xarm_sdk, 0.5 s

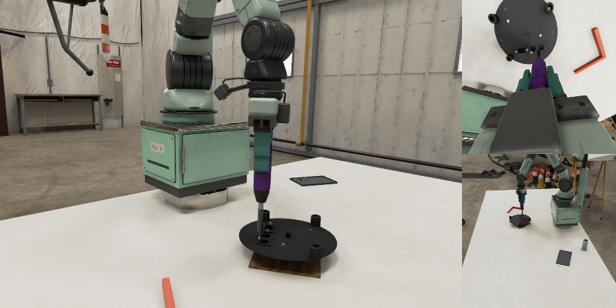R 374 -112 955, 0 -1 -100, 61 -80 1, 33. Camera 806 -572 1091, -74 65 -19, 66 75 2
arm.set_servo_cartesian([373.7, -111.6, 955.2, 179.7, 0.2, 37.3])
arm.set_gripper_position(301)

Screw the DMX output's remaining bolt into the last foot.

arm.set_servo_cartesian([373.6, -113.0, 957.4, 179.7, 0.1, 37.3])
arm.set_gripper_position(0)
